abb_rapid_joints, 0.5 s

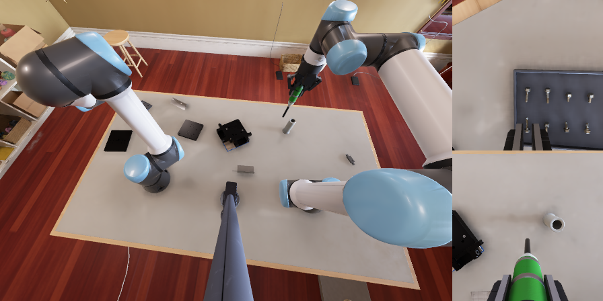R joints 7 -11 100 89 90 7, 450 -240 347, 1 0 -100, -1 -100 0, 31. L joints -47 15 118 132 96 20, 472 703 59, -9 4 -99, 92 -39 -10, 8. Camera -100 7 842, 42 5 -91, 12 -99 0
T_ROB_R: MoveAbsJ [6.8,-11.4,100.3,89.2,90.3,7.1], vmax, fine, tool0;
T_ROB_R: g_MoveTo 31.1;
T_ROB_L: MoveAbsJ [-47.3,15.4,118.5,131.8,95.6,19.8], vmax, fine, tool0;
T_ROB_L: g_MoveTo 7.8;

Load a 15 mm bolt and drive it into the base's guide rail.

T_ROB_R: MoveAbsJ [22.4,-7.1,95.1,88.2,89.9,22.6], vmax, fine, tool0;
T_ROB_R: g_MoveTo 0.0;
T_ROB_L: MoveAbsJ [-47.3,15.6,118.7,131.7,96.3,20.2], vmax, fine, tool0;
T_ROB_L: g_MoveTo 8.9;
